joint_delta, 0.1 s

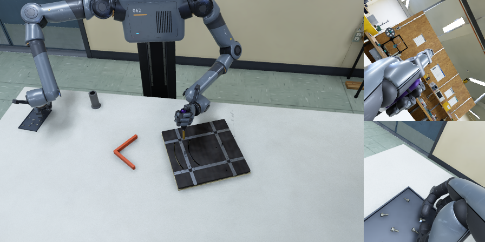R joints 27 92 -68 101 85 -85 -156, 308 -571 19, 4 -24 -97, -100 1 -5, 2, tips 17 33 108, 25 60 109, 6 43 75, -13 41 66. L joints 1 37 -42 107 43 28 73, 526 56 193, 25 -93 26, -93 -30 -20, 0, tips 69 -94 79, 25 -47 84, 6 -37 73, -13 -38 73. Torso joints 656. Base. Camera 1411 43 1087, -69 5 -73, 7 100 0

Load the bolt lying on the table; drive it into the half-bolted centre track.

R501499500499500499500501t500499500i500500500m500500500r500500499 L502502495492498508503500t498498500i500501498m500498496r500499497 B500500500
